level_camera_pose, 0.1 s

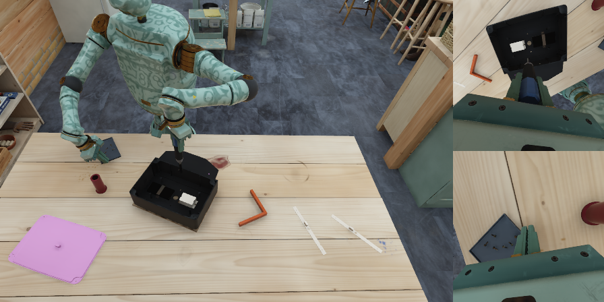R -522 1043 819, 36 93 7, 1 7 -100, 2. L -143 766 678, -1 100 0, -67 -1 75, 27. Base. Camera 1083, 3 76 65, 100 -4 0
R369761455536593507501507400002 L464691419499600500433499575027 B500500500

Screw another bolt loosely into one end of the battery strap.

R371758455541591504470518406000 L464691419499600500433499575000
